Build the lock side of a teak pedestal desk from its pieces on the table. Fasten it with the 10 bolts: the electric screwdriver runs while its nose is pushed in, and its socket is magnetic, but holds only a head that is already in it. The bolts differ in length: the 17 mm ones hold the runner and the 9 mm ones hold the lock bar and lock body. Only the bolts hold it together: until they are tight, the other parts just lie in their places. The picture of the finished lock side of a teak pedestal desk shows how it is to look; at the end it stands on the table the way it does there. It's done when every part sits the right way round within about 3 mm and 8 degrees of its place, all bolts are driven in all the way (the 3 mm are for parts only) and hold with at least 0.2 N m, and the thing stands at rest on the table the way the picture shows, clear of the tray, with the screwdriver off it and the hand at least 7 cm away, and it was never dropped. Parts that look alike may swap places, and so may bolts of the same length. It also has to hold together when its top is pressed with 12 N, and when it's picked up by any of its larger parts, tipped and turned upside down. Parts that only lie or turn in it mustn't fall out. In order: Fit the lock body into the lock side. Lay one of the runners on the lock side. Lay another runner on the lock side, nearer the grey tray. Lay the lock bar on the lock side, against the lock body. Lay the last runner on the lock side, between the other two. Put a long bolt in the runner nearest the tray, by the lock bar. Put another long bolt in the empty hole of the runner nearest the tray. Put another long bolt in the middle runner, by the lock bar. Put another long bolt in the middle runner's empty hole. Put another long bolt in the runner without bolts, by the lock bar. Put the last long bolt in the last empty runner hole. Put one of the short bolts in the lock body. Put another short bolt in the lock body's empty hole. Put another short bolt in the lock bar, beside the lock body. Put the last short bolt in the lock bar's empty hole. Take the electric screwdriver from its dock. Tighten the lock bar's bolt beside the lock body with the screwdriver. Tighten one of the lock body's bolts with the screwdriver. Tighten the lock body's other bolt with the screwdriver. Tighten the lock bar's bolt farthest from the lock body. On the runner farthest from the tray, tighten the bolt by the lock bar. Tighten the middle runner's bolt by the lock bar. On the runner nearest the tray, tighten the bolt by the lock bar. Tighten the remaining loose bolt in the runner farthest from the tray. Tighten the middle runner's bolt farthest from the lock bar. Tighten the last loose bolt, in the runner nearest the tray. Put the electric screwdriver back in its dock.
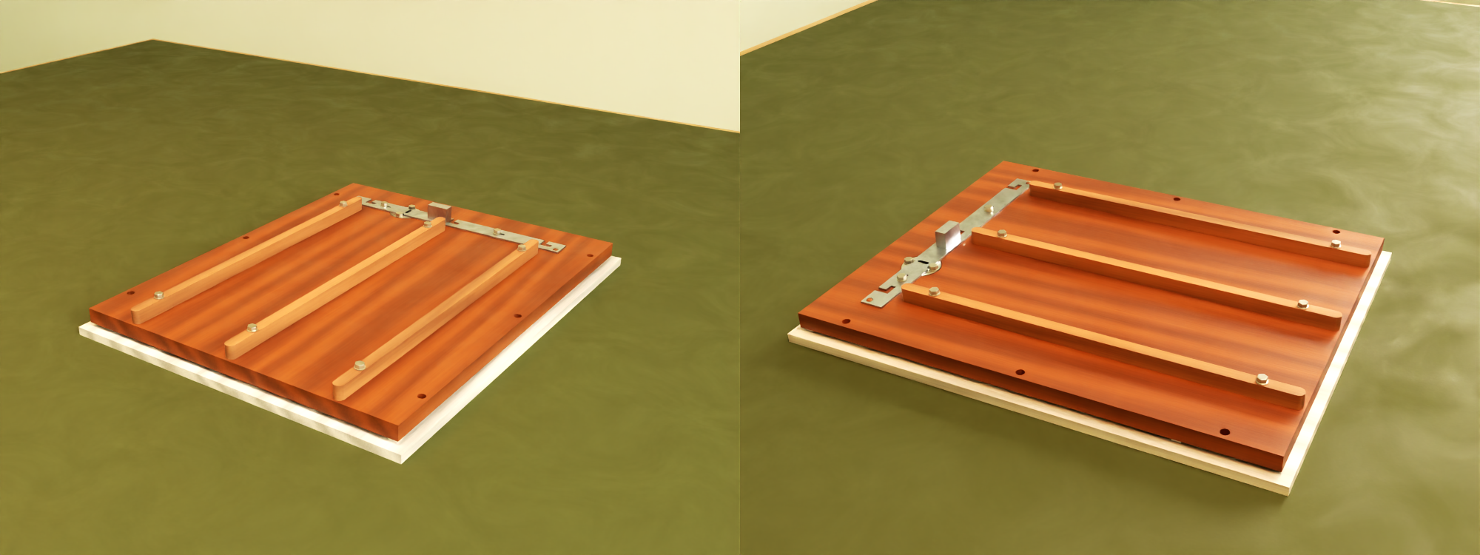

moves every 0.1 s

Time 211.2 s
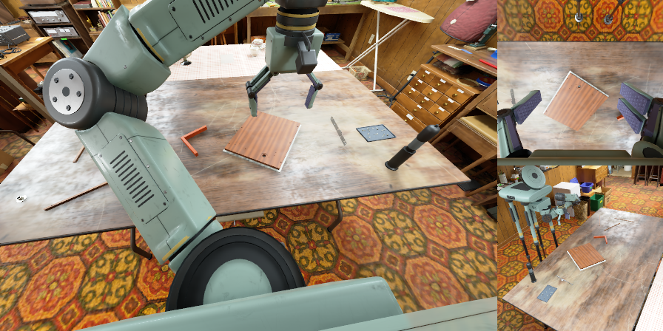C552 R519555337500600500401500485120e442534310 E492553

hold
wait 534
B503504500
B509511500
B516520501
B522528501
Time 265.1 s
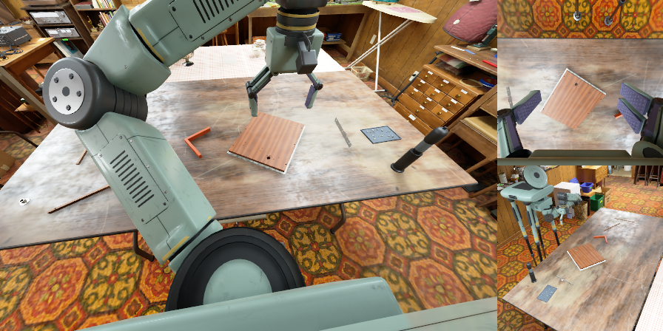C552 R519555337500600500401500485120e444534309 E492553

B527534501
B529536501
B530538501
B530537501
B529535501
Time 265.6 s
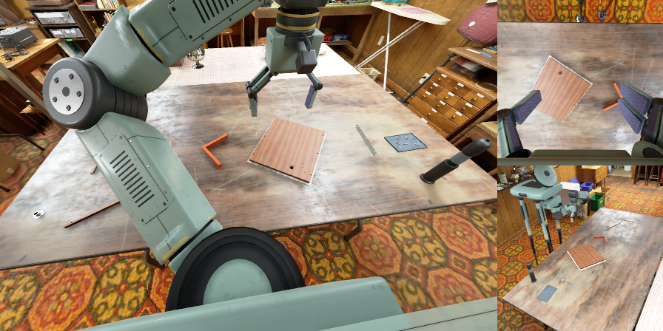C552 R519555337500600500401500485120e445534309 E492553

B524530501
B518523500
B512515500
B505507500
hold
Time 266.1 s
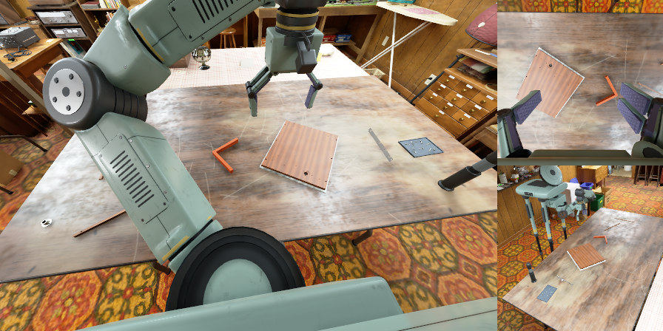C552 R519555337500600500401500485120e443534310 E492553

hold
hold
hold
hold
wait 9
E509500
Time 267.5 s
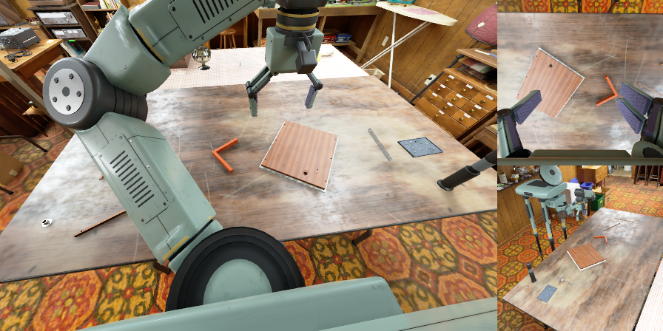C552 R519555337500600500401500485120e442534310 E492553

E532501
E563502
E588503
E593503
E575502
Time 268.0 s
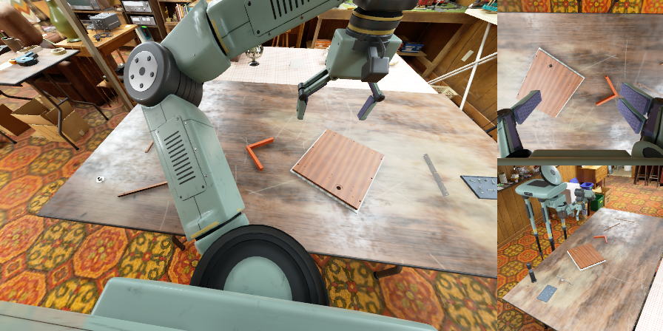C553 R550555327500600500401500516120e469534324 E510553

hold
hold
hold
hold
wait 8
R499500500500500500460
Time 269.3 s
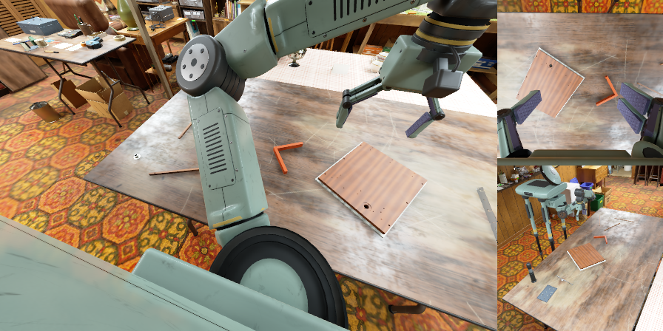C553 R564555318500600500405500531120e483534328 E519553

R494502501500499500460
R487504503501498500460
R476508506501496500500e469498488
R466512508501494500500e457499483
R459515509501493499500e453507482
